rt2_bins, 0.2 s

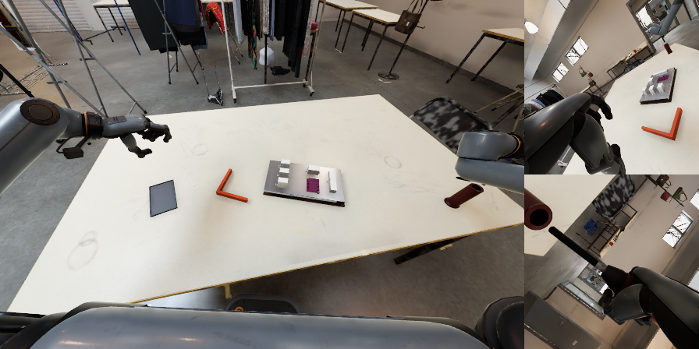R 464 -772 270, -62 -79 -3, 79 -62 -3, 0, tips 38 59 105, 24 37 70, 6 36 69, -13 33 63. L 521 331 243, 22 -26 -94, -61 72 -34, 27, tips 17 -16 108, 27 -77 109, 6 -44 75, -13 -41 66. Base. Camera 127 1 599, 64 2 -77, 4 -100 0

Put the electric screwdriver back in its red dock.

0 128 128 122 127 127 127 255 128 128 128 128 128 128 128 128 128 128 128 128 128 128 128 128 128 128 181 128 128 128 128 128 128 128 128 128 128 128 128 128 128 128
